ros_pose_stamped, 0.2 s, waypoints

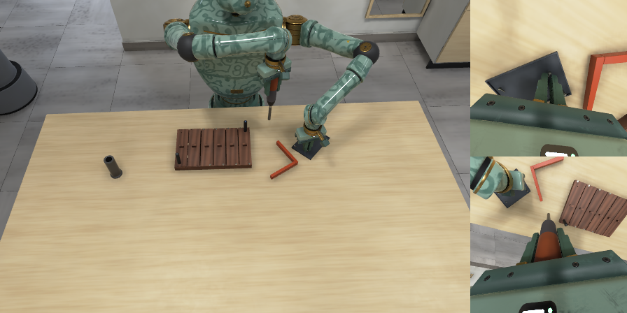R 440 122 296, 1 0 -100, 50 -87 0, 34. L 500 282 15, 0 0 -100, 22 -98 0, 6. Base. Camera 1361 -21 1190, -58 0 -82, 2 100 -1
right_pose: {position: {x: 0.4401, y: 0.1220, z: 0.2961}, orientation: {x: 0.966, y: 0.260, z: 0.003, w: 0.001}}
right_gripper: {position: 0.0340}
left_pose: {position: {x: 0.4998, y: 0.2820, z: 0.0150}, orientation: {x: -0.994, y: -0.111, z: 0.000, w: 0.000}}
left_gripper: {position: 0.0064}
base: {forward: 0.0000, left: 0.0000, turn_left: 0.000}

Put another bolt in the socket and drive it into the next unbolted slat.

right_pose: {position: {x: 0.4401, y: 0.1217, z: 0.2969}, orientation: {x: 0.966, y: 0.260, z: 0.003, w: 0.000}}
right_gripper: {position: 0.0000}
left_pose: {position: {x: 0.4997, y: 0.2830, z: 0.0135}, orientation: {x: -0.994, y: -0.111, z: 0.000, w: 0.000}}
left_gripper: {position: 0.0082}
base: {forward: -0.0001, left: 0.0000, turn_left: 0.000}
